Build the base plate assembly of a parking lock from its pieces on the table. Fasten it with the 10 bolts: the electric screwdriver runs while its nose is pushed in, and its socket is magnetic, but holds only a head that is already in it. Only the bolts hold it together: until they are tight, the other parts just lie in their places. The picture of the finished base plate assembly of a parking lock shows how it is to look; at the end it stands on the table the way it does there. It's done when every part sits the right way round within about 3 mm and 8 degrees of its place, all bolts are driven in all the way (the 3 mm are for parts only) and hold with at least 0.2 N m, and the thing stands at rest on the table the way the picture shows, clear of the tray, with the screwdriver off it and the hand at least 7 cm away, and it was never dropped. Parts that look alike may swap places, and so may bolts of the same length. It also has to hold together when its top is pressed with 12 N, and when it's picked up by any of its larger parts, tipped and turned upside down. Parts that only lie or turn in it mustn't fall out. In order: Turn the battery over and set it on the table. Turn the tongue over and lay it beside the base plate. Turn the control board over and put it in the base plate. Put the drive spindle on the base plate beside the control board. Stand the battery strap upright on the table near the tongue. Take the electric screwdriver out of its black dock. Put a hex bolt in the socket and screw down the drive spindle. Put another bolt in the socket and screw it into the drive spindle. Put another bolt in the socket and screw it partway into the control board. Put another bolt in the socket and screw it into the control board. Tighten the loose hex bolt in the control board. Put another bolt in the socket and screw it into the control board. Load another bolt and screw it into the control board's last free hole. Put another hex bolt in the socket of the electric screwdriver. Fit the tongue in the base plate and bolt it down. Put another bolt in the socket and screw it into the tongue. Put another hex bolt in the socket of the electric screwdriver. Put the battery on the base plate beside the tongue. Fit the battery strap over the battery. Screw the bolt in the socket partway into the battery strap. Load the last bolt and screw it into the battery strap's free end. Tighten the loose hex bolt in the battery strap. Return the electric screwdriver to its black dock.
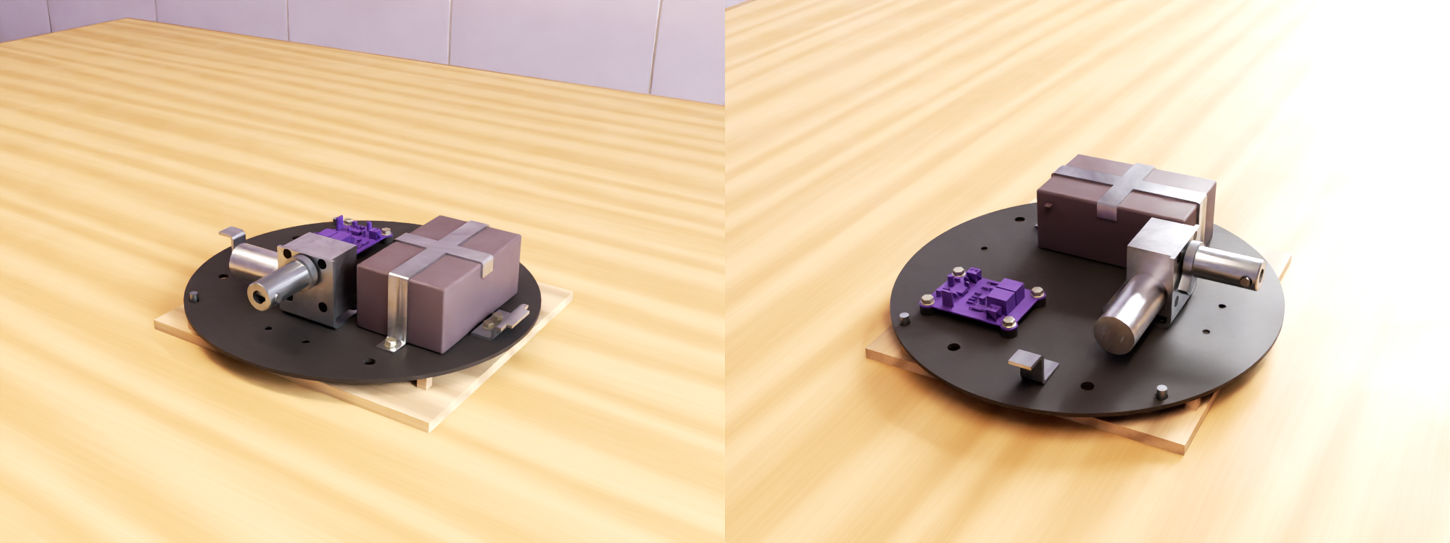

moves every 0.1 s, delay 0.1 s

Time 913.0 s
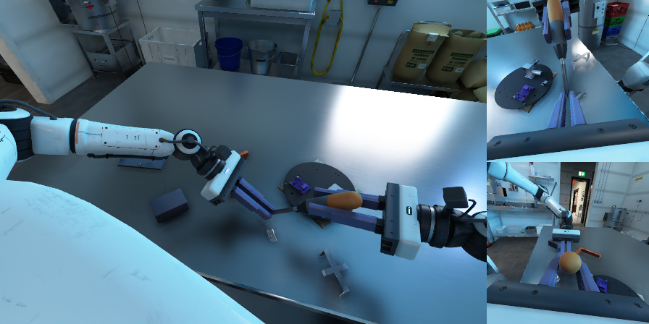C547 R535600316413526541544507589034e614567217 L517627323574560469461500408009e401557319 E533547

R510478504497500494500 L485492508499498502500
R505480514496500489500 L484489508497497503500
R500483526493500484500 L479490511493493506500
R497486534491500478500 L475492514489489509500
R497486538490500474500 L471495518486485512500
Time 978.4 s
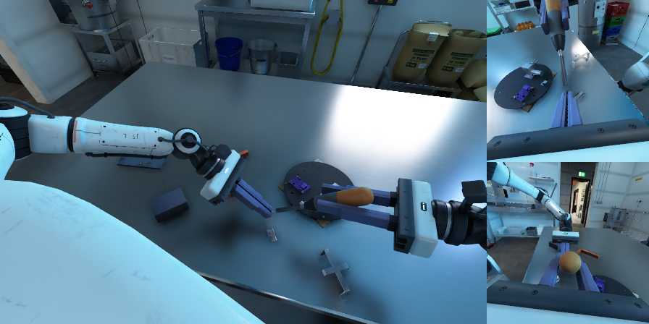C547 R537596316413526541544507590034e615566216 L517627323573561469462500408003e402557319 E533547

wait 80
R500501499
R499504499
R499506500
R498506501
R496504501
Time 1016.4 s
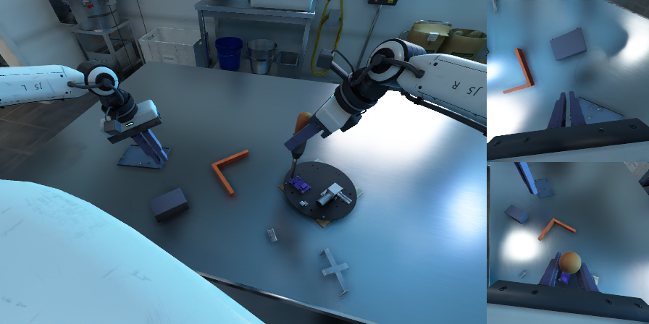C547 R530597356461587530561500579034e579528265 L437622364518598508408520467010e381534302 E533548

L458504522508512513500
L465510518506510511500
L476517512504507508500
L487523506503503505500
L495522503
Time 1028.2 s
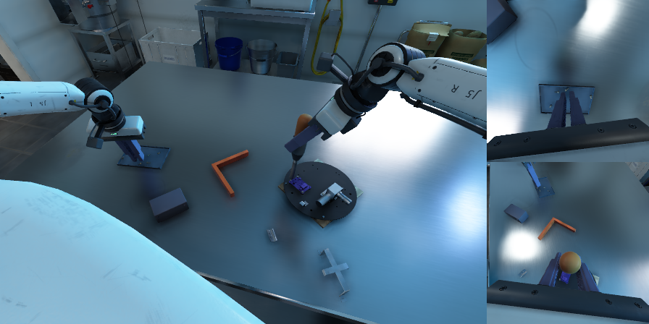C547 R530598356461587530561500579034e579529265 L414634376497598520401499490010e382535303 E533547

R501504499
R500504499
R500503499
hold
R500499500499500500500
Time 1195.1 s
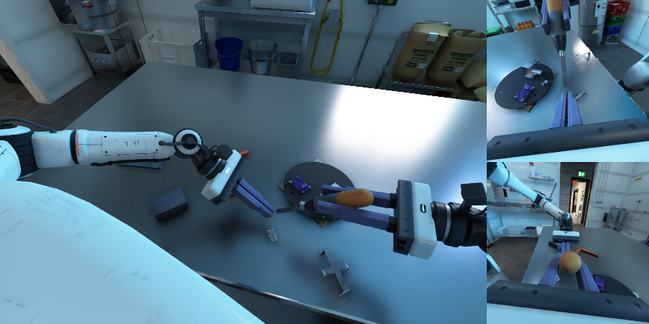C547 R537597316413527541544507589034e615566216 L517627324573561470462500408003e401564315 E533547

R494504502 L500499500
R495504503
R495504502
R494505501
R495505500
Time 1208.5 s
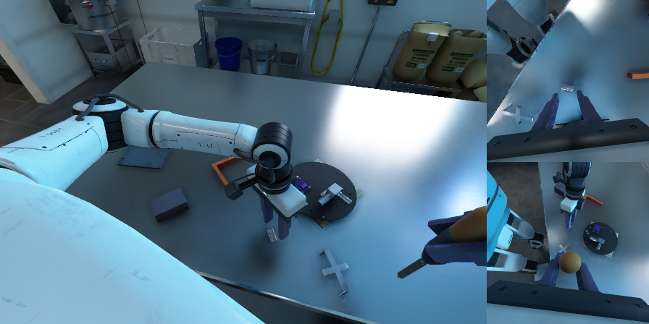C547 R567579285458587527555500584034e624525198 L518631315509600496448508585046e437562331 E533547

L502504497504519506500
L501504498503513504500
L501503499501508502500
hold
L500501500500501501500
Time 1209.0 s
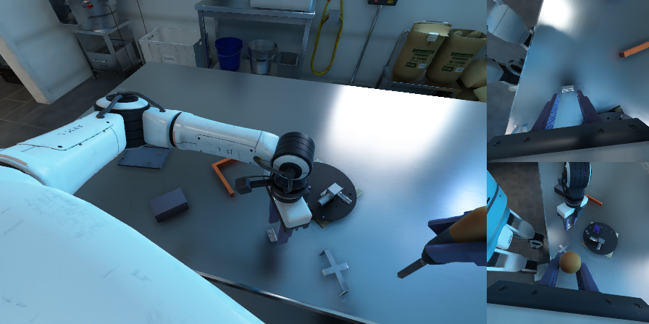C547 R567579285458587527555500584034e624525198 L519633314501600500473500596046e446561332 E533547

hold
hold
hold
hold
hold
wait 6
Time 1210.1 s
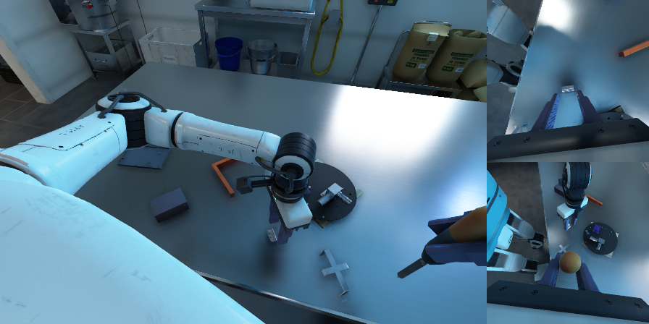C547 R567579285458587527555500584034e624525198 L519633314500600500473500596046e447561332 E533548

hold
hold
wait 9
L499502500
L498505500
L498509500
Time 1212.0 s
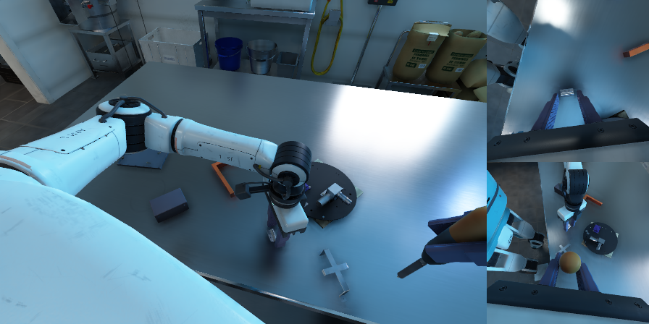C547 R567579285458587527555500584034e624525198 L519638314500600500473500596046e446563331 E533548

hold
L500499500500500500460
L500499500500500500460
L500500500500500500460
L500500500
L500500500501500500468
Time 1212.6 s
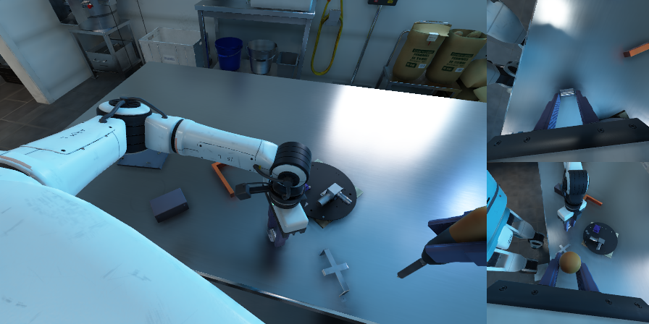C547 R567579285458587527555500584034e624525198 L519639314500600500473500596032e446563331 E533548

hold
hold
hold
hold
hold
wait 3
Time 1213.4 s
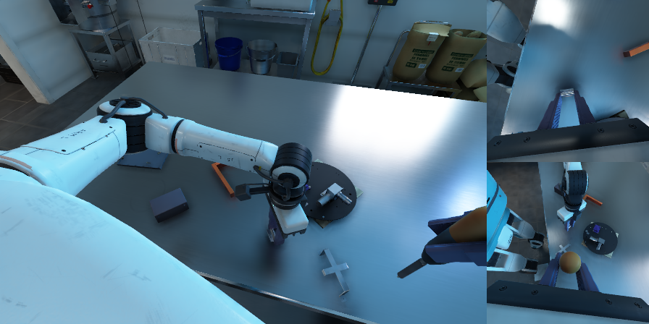C547 R567579285458587527555500584034e624525198 L519639314500600501473499596032e446563331 E533547

hold
hold
hold
hold
hold
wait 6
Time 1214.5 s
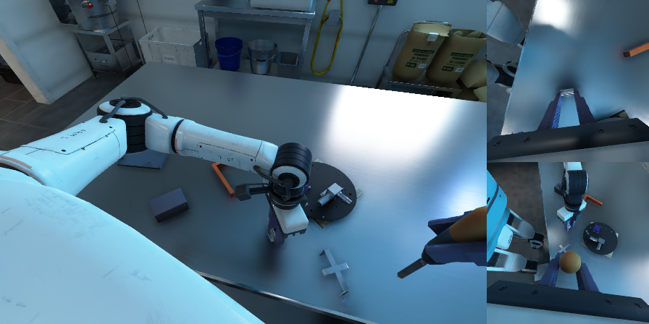C547 R567579285458587527555500584034e624525198 L519639314500600501473499596032e446563331 E533548

hold
hold
hold
hold
hold
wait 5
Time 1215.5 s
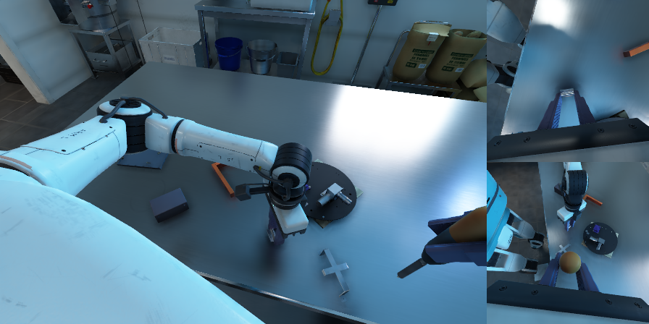C547 R567579285458587527555500584034e624525198 L519639314500600501473499596032e446563331 E533548

hold
hold
hold
hold
hold
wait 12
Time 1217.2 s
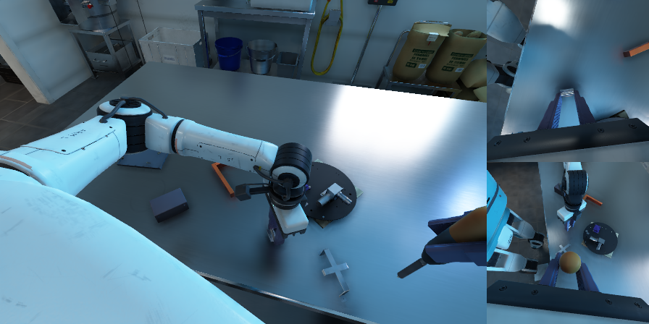C547 R567579285458587527555500584034e624525198 L519639314500600501473499596032e446563331 E533548

hold
hold
hold
hold
hold
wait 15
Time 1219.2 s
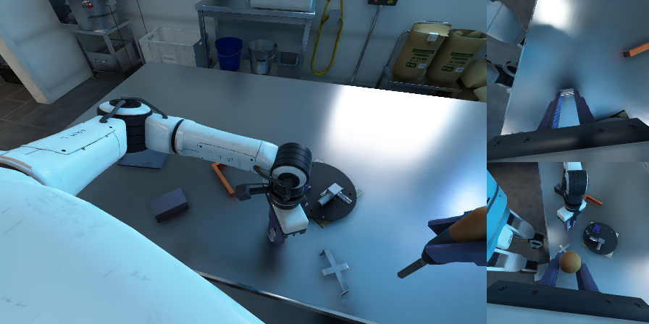C547 R567579285458587527555500584034e624525198 L519639314500600501473499596032e446563331 E533548

hold
hold
hold
hold
hold
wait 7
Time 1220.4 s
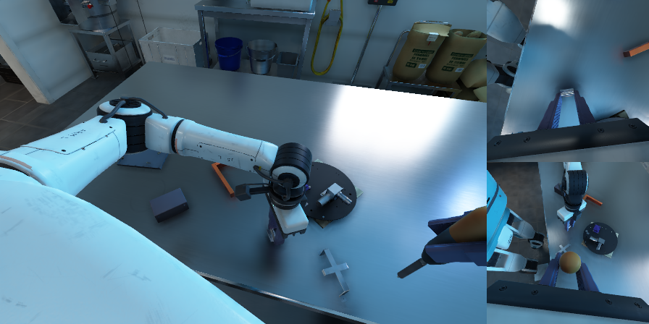C547 R567579285458587527555500584034e624525198 L519639314500600501473499596032e446563331 E533547

hold
hold
hold
hold
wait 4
L500498500
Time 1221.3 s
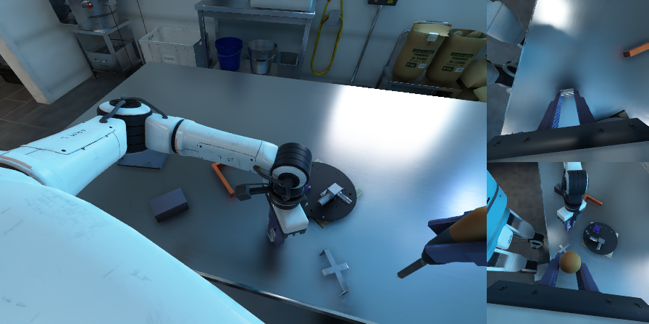C547 R567579285458587527555500584034e624525198 L519639314500600501473499596032e446563331 E533548

L500494500
L499488500
L499482500
L500476501
L501471501
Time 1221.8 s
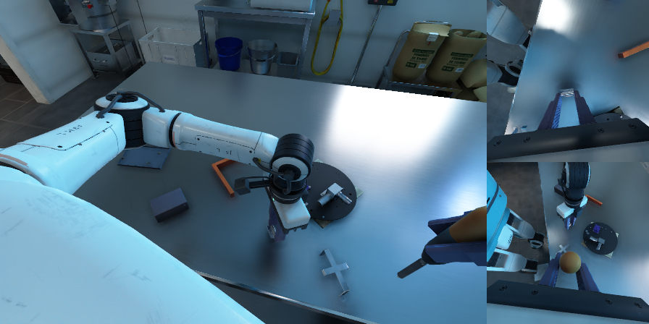C547 R567579285458587527555500584034e624525198 L518632315500600501473499596032e446561332 E533547

L504472502500499499500
L510476507501498497500
L518483515503496495500
L526489524506495492500
L532494531507494490500
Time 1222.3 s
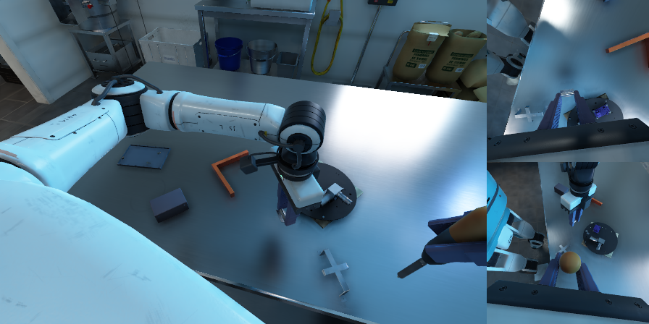C547 R567579285458587527555500584034e624525198 L526619321507600506468496595032e448555334 E533548

L537496535508493488500
L539497537508492487500
L539497536508492486500
L539498535508492485500
L540498535507493485500
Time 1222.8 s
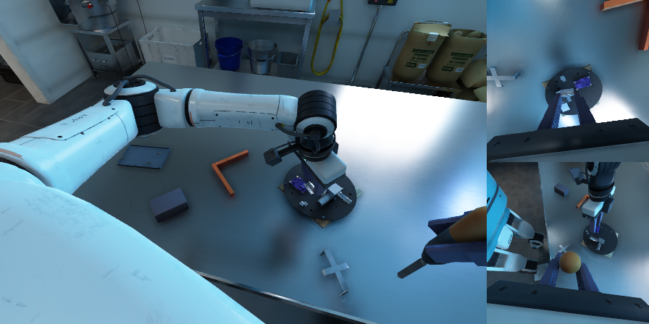C547 R567579285458587527555500584034e624525198 L545618339526594521454493589032e453555333 E533548

L540497535506493485500
L540496535507493485500
L538498532506493486500
L535501529505494487500
L528508524504496490500e513514492
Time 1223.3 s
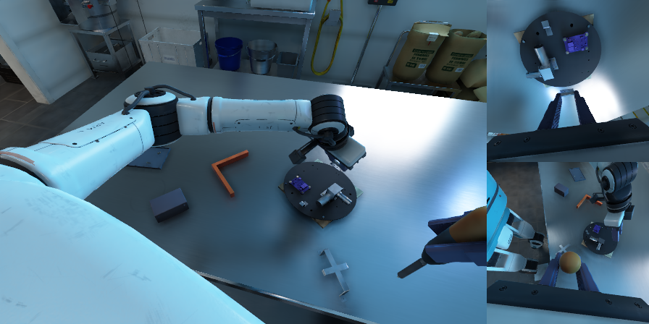C547 R567579285458587527555500584034e624525198 L567617358545582535442497581032e460559331 E533547

L518517516503497493500
L510524508502498496500
L505527503
L501524500
L500517499
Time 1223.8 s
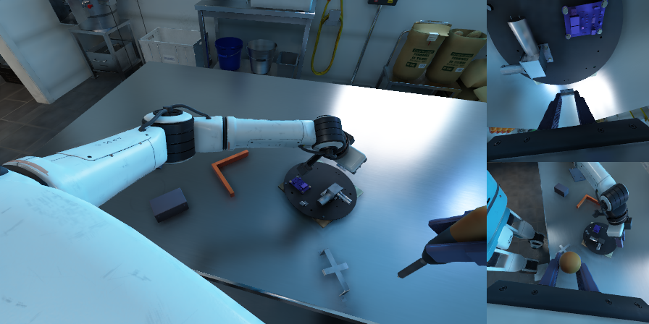C547 R567578285458587527555500584034e624525198 L575628365551576540438500579032e467566327 E533547

L500509499
hold
hold
hold
hold
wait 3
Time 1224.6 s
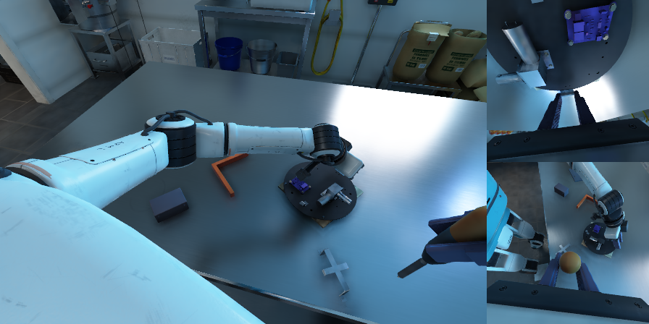C547 R567578285458587527555500584034e624525198 L575631364551576540438500579032e467567326 E533548

hold
hold
hold
hold
hold
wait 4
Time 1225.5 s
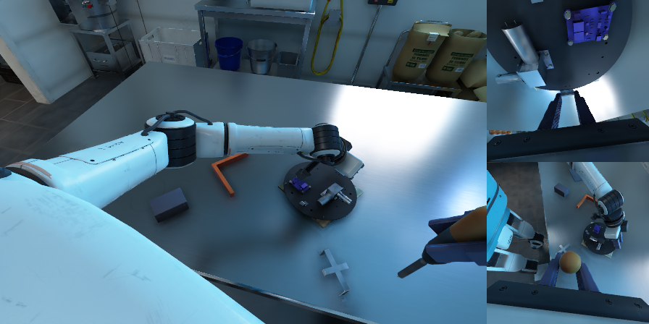C547 R567578285458587527555500584034e624525198 L575631364551576540438500579032e467567326 E533548

hold
hold
hold
hold
hold
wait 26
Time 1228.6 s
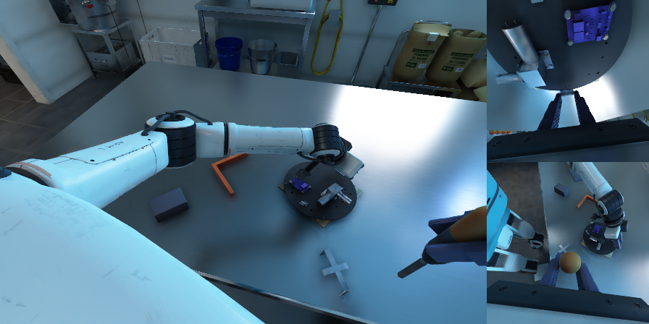C547 R567578285458587527555500584034e624525198 L575631364551576540438500579032e467567326 E533547

hold
hold
hold
hold
hold
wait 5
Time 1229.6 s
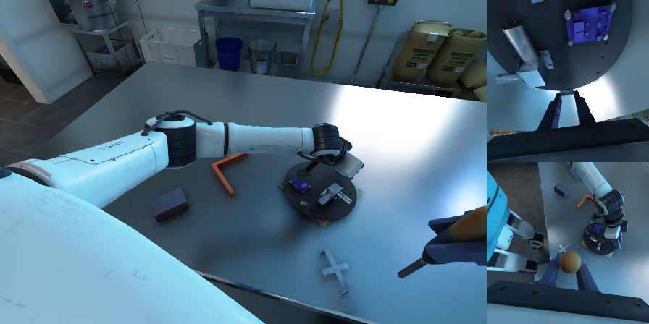C547 R567578285458587527555500584034e624525198 L575631364551576540438500579032e467567326 E533548

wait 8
L499501500
L498502501500500499500
L497503501
L497504501
L499504500
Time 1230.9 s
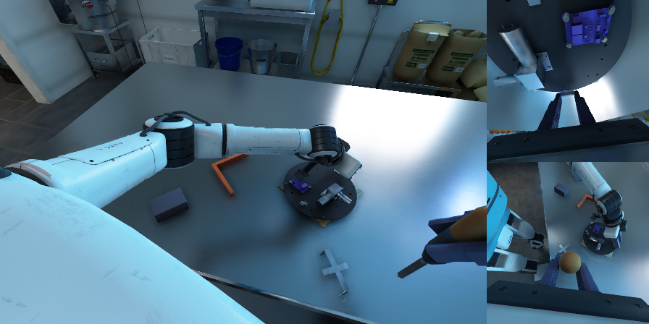C547 R567578285458587527555500584034e624525198 L574631365551576540438500579032e466568326 E533547

L499503500
L500502500
hold
hold
L500500500501500500500
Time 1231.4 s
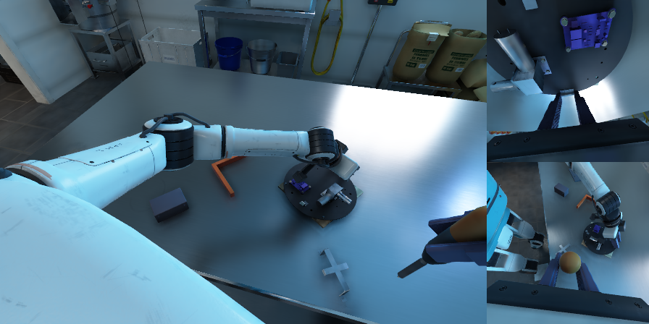C547 R567578285458587527555500584034e624525198 L574633365551576540438500579032e466569326 E533548

hold
hold
hold
hold
hold
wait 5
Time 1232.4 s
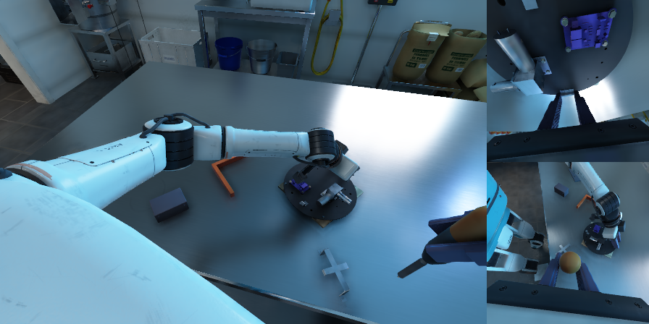C547 R567578285458587527555500584034e624525198 L574633365551575541438500579032e466569326 E533548

hold
hold
hold
hold
hold
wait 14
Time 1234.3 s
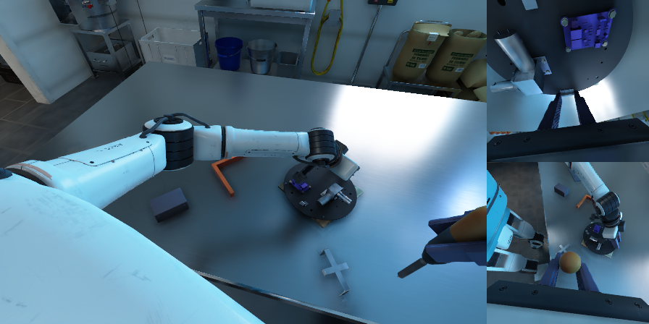C547 R567578285458587527555500584034e624525198 L574633365551575541438500579032e466569326 E533547

hold
hold
hold
hold
hold
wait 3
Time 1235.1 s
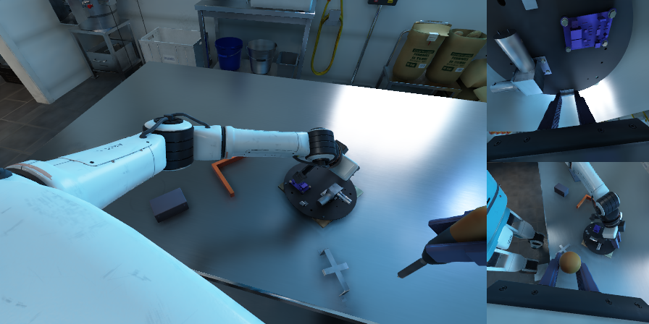C547 R567578285458587527555500584034e624525198 L574633365551575541438500579032e466569326 E533547

hold
hold
hold
hold
hold
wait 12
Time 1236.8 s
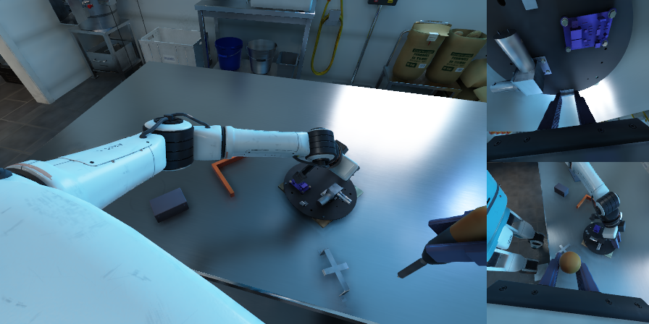C547 R567578285458587527555500584034e624525198 L574633365551575541438500579032e466569326 E533548

hold
hold
hold
hold
hold
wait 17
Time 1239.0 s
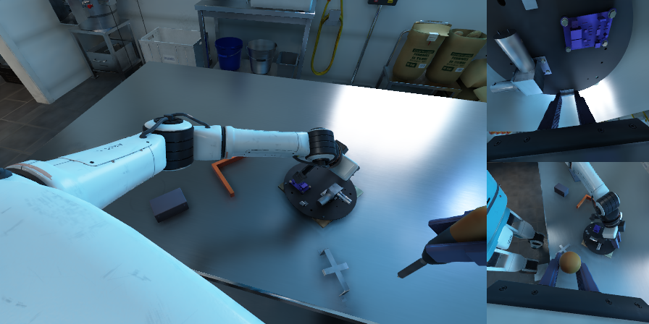C547 R567578285458587527555500584034e624525198 L574633365551575541438500579032e466569326 E533548

hold
hold
L500499500
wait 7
L500500499
hold
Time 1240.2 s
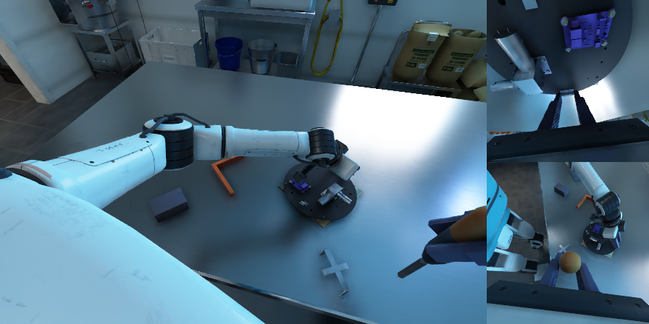C547 R567578285458587527555500584034e624525198 L574633365551575541438499579032e466569326 E533547

hold
hold
hold
hold
hold
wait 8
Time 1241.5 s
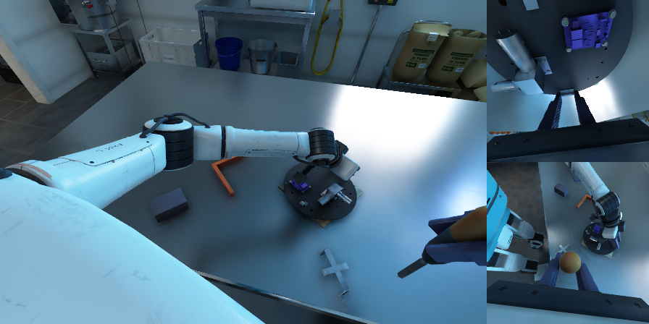C547 R567578285458587527555500584034e624525198 L574633365551575541438499579032e465569326 E533548

hold
hold
hold
hold
hold
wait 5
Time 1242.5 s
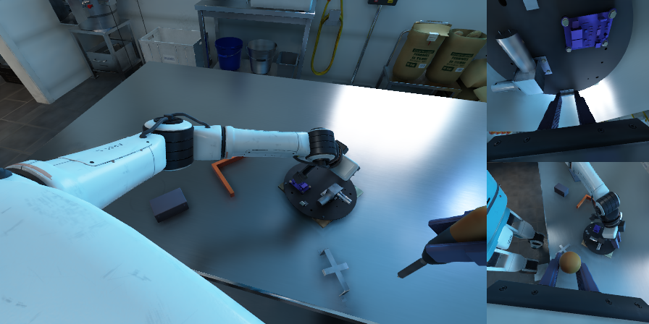C547 R567578285458587527555500584034e624525198 L574633365551575541438499579032e465569326 E533548

hold
hold
hold
hold
hold
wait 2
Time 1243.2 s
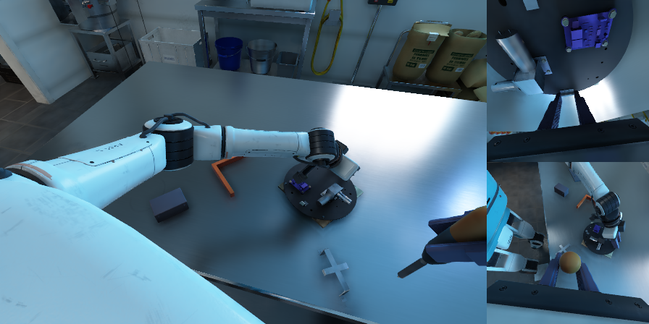C547 R567578285458587527555500584034e624525198 L574633365551575541438499579032e465569326 E533548

hold
hold
hold
hold
hold
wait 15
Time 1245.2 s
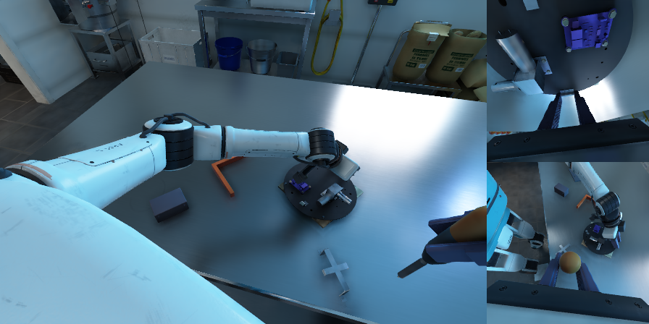C547 R567578285458587527555500584034e624525198 L574633365551575541438499579032e465569326 E533548

hold
hold
hold
hold
hold
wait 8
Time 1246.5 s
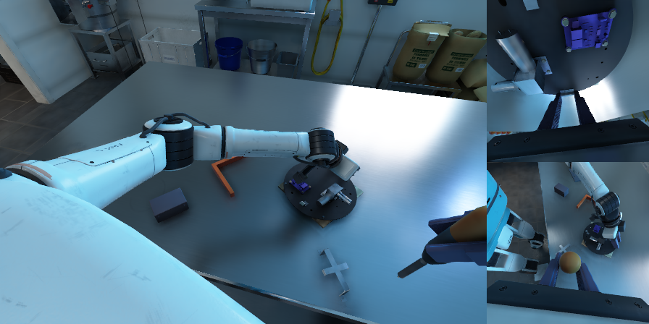C547 R567578285458587527555500584034e624525198 L574633365551575541438499579032e465569326 E533547

hold
hold
hold
hold
hold
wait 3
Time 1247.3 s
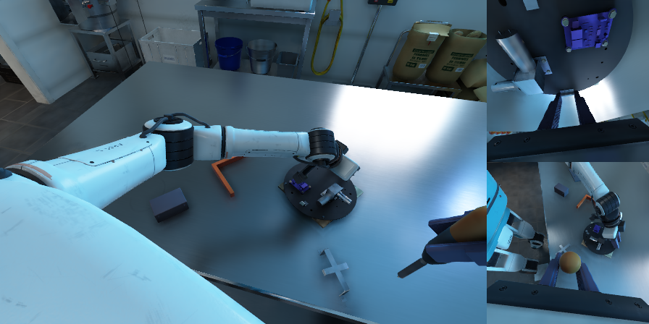C547 R567578285458587527555500584034e624525198 L574633365551575541438499579032e465569326 E533548

hold
hold
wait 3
L501499500
hold
L500500499
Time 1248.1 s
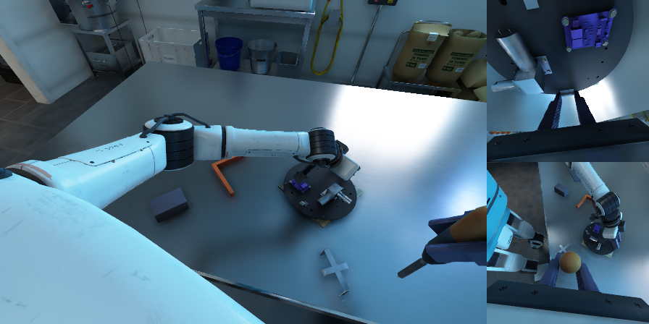C547 R567578285458587527555500584034e624525198 L574633365551575541438500579032e466569326 E533548

hold
L499501500
hold
hold
hold
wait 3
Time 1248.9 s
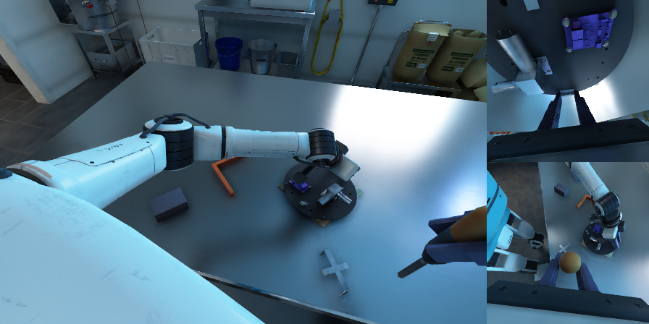C547 R567578285458587527555500584034e624525198 L574633365551576541438499579032e466569326 E533548

hold
hold
hold
hold
hold
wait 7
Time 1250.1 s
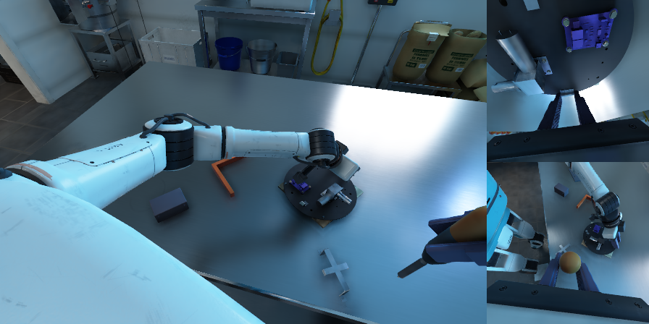C547 R567578285458587527555500584034e624525198 L574633365551575541438499579032e466569326 E533548

hold
hold
hold
hold
hold
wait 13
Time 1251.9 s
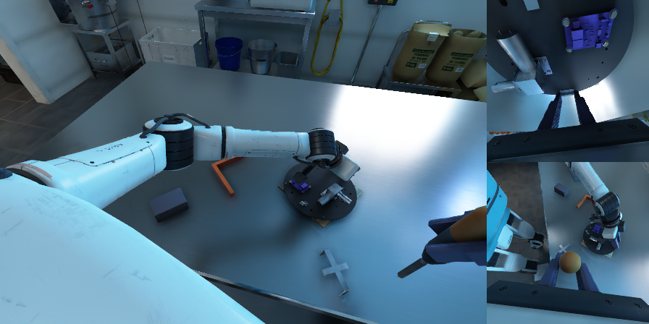C547 R567578285458587527555500584034e624525198 L574633365551575541438499579032e466569326 E533547

hold
hold
hold
hold
hold
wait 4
